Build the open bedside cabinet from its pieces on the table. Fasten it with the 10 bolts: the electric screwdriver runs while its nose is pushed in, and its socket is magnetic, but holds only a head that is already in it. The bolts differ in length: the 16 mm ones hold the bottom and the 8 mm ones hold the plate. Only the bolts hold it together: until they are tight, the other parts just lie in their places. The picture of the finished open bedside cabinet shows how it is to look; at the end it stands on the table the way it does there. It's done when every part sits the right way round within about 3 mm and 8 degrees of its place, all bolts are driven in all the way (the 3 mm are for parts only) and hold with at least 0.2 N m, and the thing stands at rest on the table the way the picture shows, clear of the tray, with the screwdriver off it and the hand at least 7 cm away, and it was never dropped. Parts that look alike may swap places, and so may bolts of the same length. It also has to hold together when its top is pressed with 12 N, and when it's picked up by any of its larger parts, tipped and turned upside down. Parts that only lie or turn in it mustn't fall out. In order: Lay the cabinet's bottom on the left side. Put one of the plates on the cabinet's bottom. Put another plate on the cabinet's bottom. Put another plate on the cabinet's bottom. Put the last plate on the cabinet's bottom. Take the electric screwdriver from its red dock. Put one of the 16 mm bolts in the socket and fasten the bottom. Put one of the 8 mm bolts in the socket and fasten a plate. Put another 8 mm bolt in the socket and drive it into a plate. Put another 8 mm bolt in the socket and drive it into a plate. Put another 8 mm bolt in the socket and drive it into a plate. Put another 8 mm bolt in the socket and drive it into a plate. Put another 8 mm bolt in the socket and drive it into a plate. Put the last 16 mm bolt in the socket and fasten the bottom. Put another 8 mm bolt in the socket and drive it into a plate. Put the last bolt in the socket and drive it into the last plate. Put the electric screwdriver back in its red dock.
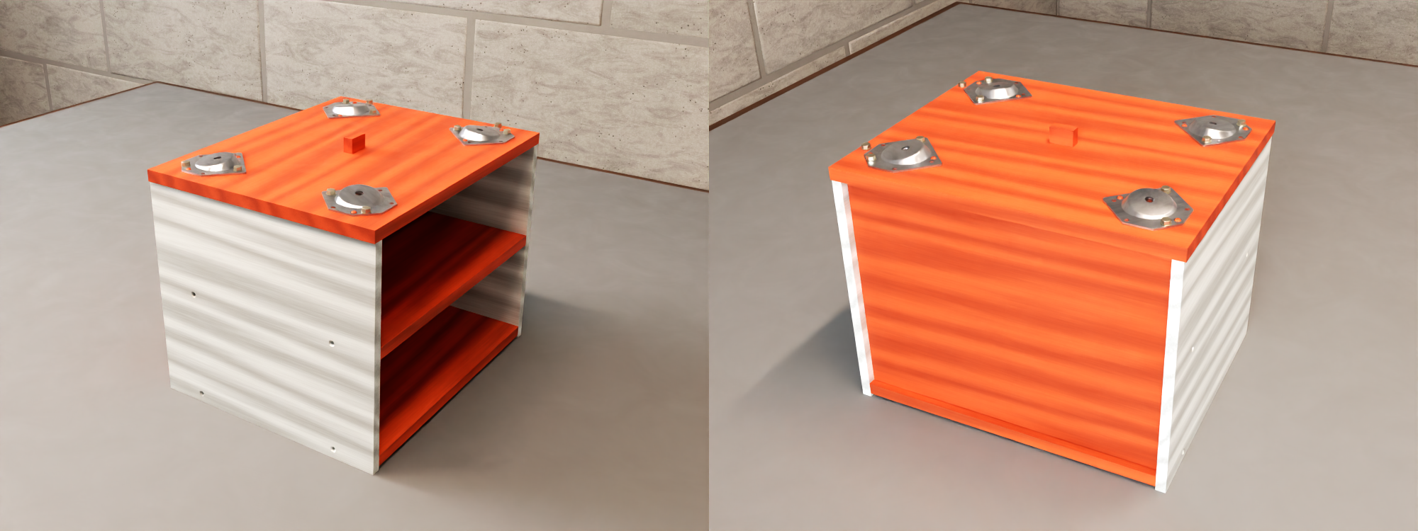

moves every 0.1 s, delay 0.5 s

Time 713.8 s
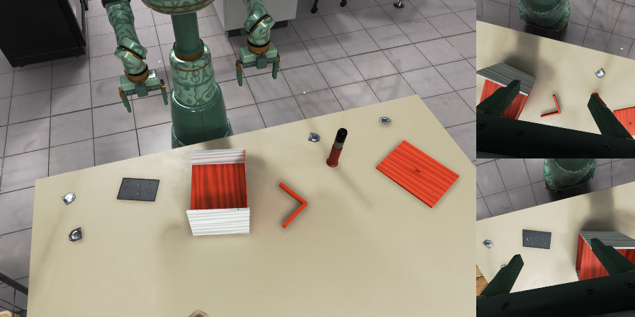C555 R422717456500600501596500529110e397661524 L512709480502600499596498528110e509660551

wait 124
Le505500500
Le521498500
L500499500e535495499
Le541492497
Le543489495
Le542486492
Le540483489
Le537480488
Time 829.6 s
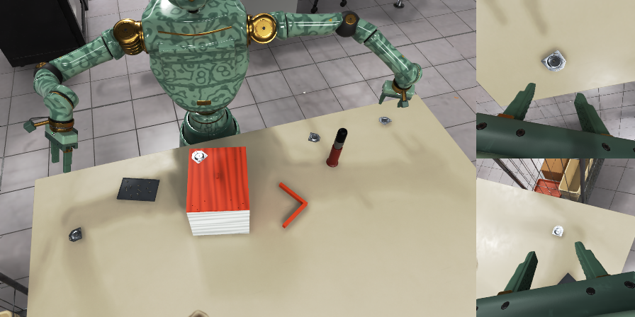C555 R358733406477584451423515562062e331711488 L656778515504597526403498524064e597699542

L502507499498538508500
L502507498498539508500
L502507498498538507500
L501507498497538506500
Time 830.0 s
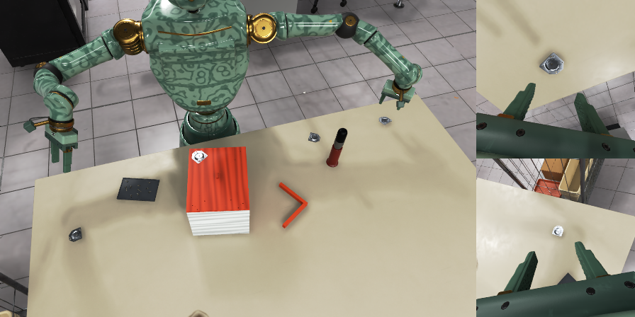C555 R358733406477584451423515562062e331711488 L657780515504597523415492552064e597701541

L501507498497539506500
L501507499497539505500
L501508499497540505500
L501508499497540504500
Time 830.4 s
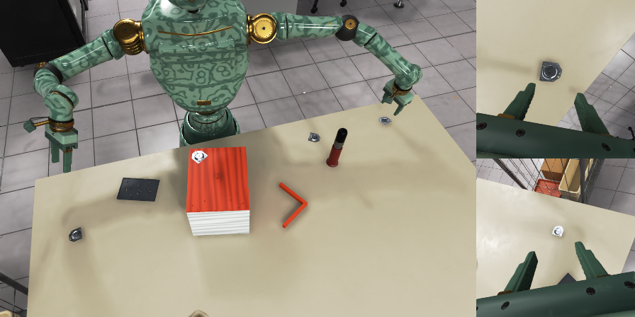C555 R358733406477584451423515562062e331711488 L657783514504598517458486590064e597703540

L500508498497540504500
L500507498497539503500
L501507498496538502500
L501510499497533502500
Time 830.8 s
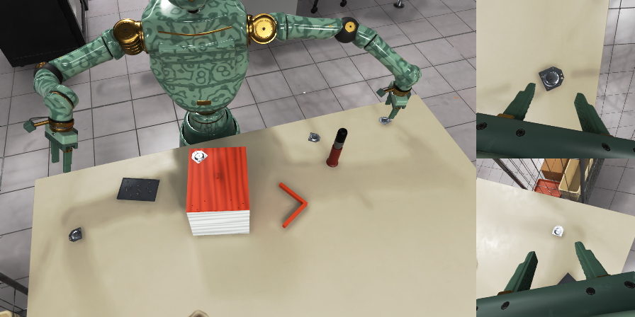C555 R358733406477584451423515562062e331711488 L657786514504599510515490598064e597704539

L501514499498527501500
L500517499498516500500
L500517500499506500500
L500513500
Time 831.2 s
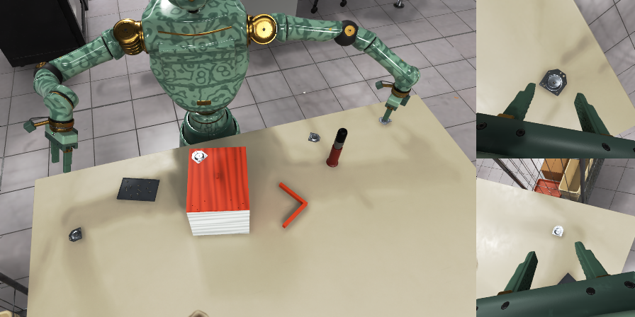C555 R358733406477584451423515562062e331711488 L657790514503600503567496574064e597707538

L500509500
L500506501
L501506501
hold
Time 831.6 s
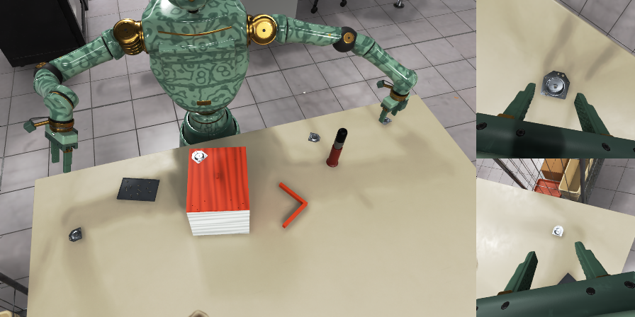C555 R358733406477584451423515562062e331711488 L657797514502600499584499554064e596713535

L500502500
hold
hold
L500499500
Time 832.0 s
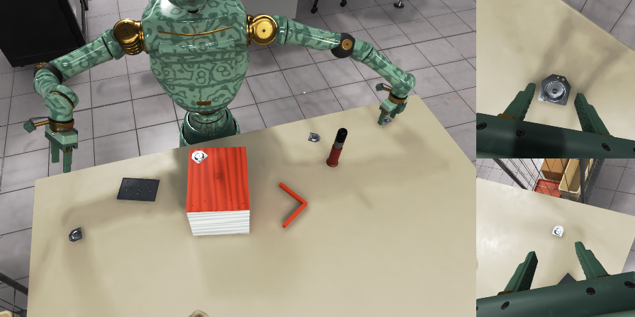C555 R358733406477584451423515562062e331711488 L657800514502600500584499554064e595717532

hold
hold
hold
hold
hold
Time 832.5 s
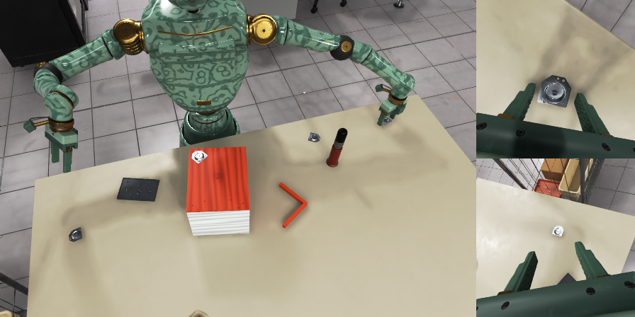C555 R358733406477584451423515562062e331711488 L657801514502600500584499554064e595718532

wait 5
L500500500500500500495
hold
hold
L500499501500500500495
hold
L500500500500500500495
L500500500
L500500500500500500495
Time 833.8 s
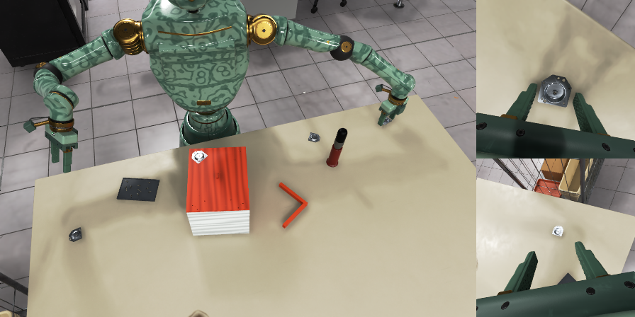C555 R358733406477584451423515562062e331711488 L657801514502600500584499554059e595718532

hold
L500499500500500500495
hold
hold
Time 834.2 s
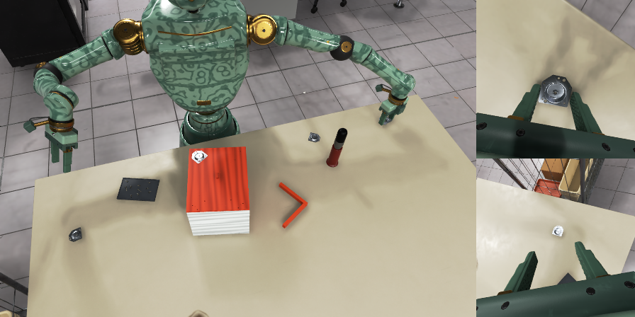C555 R358733406477584451423515562062e331711488 L657801514502600500584499554049e595718532

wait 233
L499500501500500500490
L499493501
L499483500
L493475497
L481472493
L467474488
